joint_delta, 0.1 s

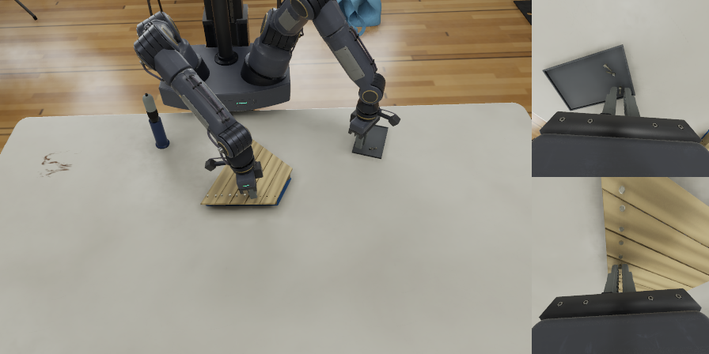R joints -22 72 11 58 -25 59 -55, 562 105 50, 0 15 -99, -100 -9 -1, 6. L joints -3 44 -59 108 39 37 157, 353 451 28, 0 0 -100, 76 -65 0, 12. Torso joints 478. Base. Camera 1290 173 1011, -63 -2 -77, 1 100 -4

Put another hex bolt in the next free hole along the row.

R501500501500501500500494 L508506508498506494495500 B500500500
